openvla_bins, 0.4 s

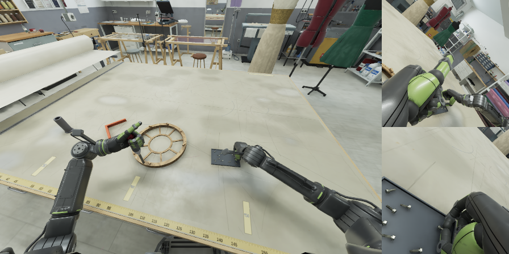R 241 158 696, 1 65 76, 16 -75 64, 0, tips 18 41 105, 20 54 107, 7 44 65, -10 42 58, -21 41 53. L -178 64 487, 93 28 -24, -37 69 -62, 0, tips 65 -95 79, 22 -34 66, 5 -32 67, -11 -31 67, -29 -45 76. Base. Head 0 45. Camera 1365, 0 -71 -71

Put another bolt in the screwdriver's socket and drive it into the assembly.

129 117 117 128 128 128 0 129 129 128 128 128 128 128 129 126 128 128 128 128 129 127 128 128 128 128 128 128 0 128 128 128 128 128 128 128 128 128 128 128 128 128 128 128 128 128 128 128 128
